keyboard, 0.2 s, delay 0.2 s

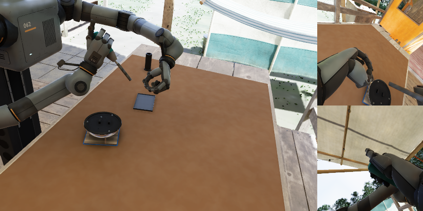R -172 321 953, 17 -32 93, 51 -78 -36, 0, tips 71 93 78, 24 39 89, 6 30 77, -12 28 72. L -1 487 851, -79 48 -38, -55 -29 78, 0, tips 17 -40 107, 24 -51 108, 6 -45 65, -13 -42 58. Base. Camera 1478, 6 55 83, 99 -10 0

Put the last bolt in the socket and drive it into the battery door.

L> a5 r6 s8 k3 e5
